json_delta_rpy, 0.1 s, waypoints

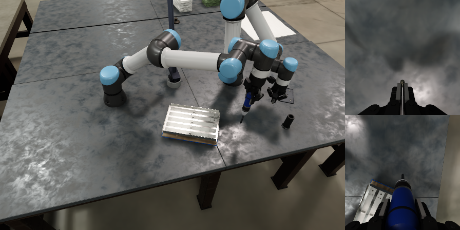R 521 252 288, -1 -3 -100, 100 1 -1, 38. L 368 558 56, -2 2 -100, -74 -67 0, 2. Camera 1227 -321 1076, -65 16 -74, 24 97 0

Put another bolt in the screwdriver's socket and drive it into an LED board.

{"right": {"position": {"x": 0.1, "y": -0.1, "z": 1.8}, "rotation": {"roll": 0.1, "pitch": 0.0, "yaw": 0.3}, "grip": 0.00}, "left": {"position": {"x": -0.2, "y": -1.1, "z": 19.0}, "rotation": {"roll": 0.2, "pitch": -0.1, "yaw": -0.5}, "grip": 0.00}}
